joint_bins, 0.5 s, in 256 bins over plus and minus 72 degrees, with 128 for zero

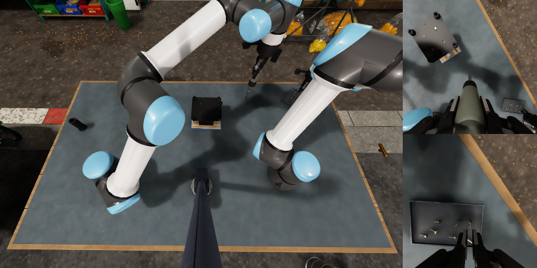R joints -35 24 108 132 90 92, 600 -635 49, -1 0 -100, 80 -60 -1, 8. L joints 50 41 37 77 91 107, 449 -241 330, 1 1 -100, 85 -53 0, 36. Camera -99 1 842, 43 0 -90, 1 -100 0

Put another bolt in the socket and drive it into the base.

128 130 129 130 128 126 27 128 128 128 128 128 128 79
